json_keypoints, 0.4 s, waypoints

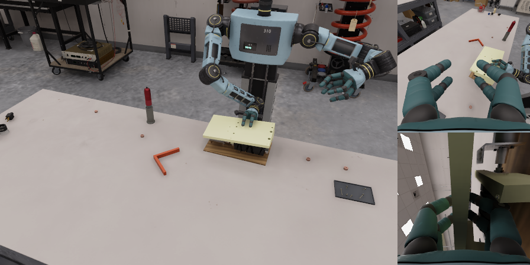R 422 38 112, 100 -1 -1, -1 2 -100, 8, tips 18 -11 128, 19 12 128, -19 11 128, -19 -13 128. L 484 342 391, 44 -76 -47, -86 -50 0, 44, tips 18 30 131, 19 -30 131, -19 -30 131, -19 30 131. Base. Camera 1594 227 929, -76 -28 -59, -35 94 0
{"right": {"points": [301.7, 39.1, 113.5, 421.8, 37.9, 125.8, 421.5, 38.6, 98.2], "thumb": [18.0, -11.4, 128.3], "index": [18.6, 12.4, 128.3], "middle": [-18.6, 11.0, 127.7], "ring": [-18.6, -12.5, 128.1]}, "left": {"points": [431.1, 433.2, 447.5, 456.6, 325.7, 390.9, 511.7, 357.6, 390.8], "thumb": [18.4, 30.0, 131.2], "index": [18.6, -29.9, 130.8], "middle": [-18.6, -29.8, 130.8], "ring": [-18.6, 29.7, 131.0]}, "base": [0.0, 0.0, 0.000]}

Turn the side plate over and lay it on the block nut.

{"right": {"points": [304.0, 40.0, 91.5, 423.1, 37.6, 109.2, 424.3, 36.7, 89.3], "thumb": [17.9, -0.3, 123.2], "index": [19.6, -14.6, 111.3], "middle": [-17.6, -12.0, 114.2], "ring": [-17.6, 13.5, 112.1]}, "left": {"points": [430.4, 433.2, 447.7, 456.0, 325.7, 391.0, 511.3, 357.7, 391.2], "thumb": [18.4, 29.9, 131.1], "index": [18.6, -30.0, 130.7], "middle": [-18.6, -29.8, 130.7], "ring": [-18.6, 29.7, 130.6]}, "base": [0.0, 0.1, 0.000]}
